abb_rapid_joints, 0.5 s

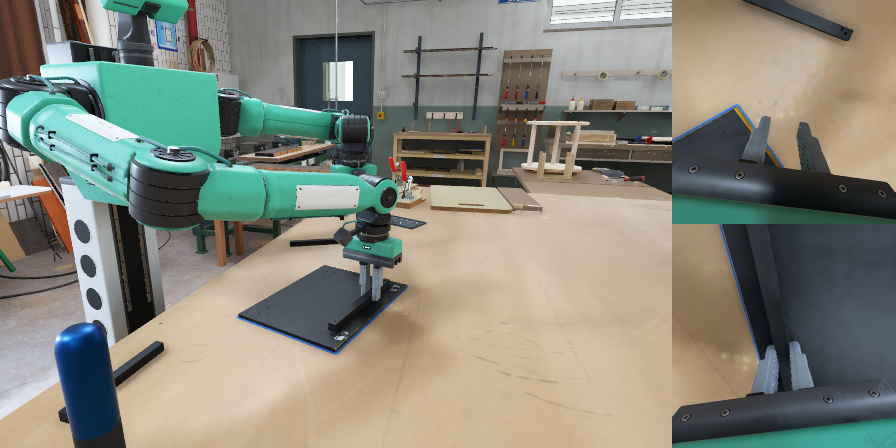R joints 76 10 -91 72 -102 83 -21, 642 23 26, -1 0 -100, -99 10 1, 14. L joints 77 56 -81 119 83 -92 18, 498 252 133, 0 0 -100, 71 71 0, 32. Torso joints 579. Base. Camera 913 -687 391, -43 86 -28, 90 44 0
T_ROB_R: MoveAbsJ [76.3,9.6,-90.5,72.2,-102.0,83.2,-20.9], vmax, fine, tool0;
T_ROB_R: g_MoveTo 13.8;
T_ROB_L: MoveAbsJ [77.5,55.8,-80.7,119.3,83.0,-92.4,17.8], vmax, fine, tool0;
T_ROB_L: g_MoveTo 31.7;
Set_torso [579.4];
Set_base [0.0,0.0,0.0];

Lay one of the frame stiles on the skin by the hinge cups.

T_ROB_R: MoveAbsJ [76.1,9.7,-90.9,72.3,-102.7,82.7,-20.6], vmax, fine, tool0;
T_ROB_R: g_MoveTo 0.0;
